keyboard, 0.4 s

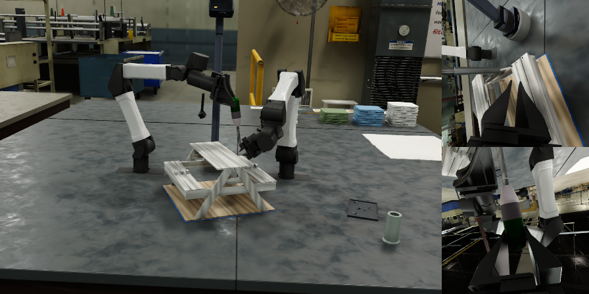R 58 280 1599, 93 25 -27, 28 -1 96, 35. L 97 453 1563, -67 62 40, 58 78 -24, 14. Camera 589, 1 27 96, 100 -3 0

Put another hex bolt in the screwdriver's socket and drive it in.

R> r3 x10 L> d3 r1 s2
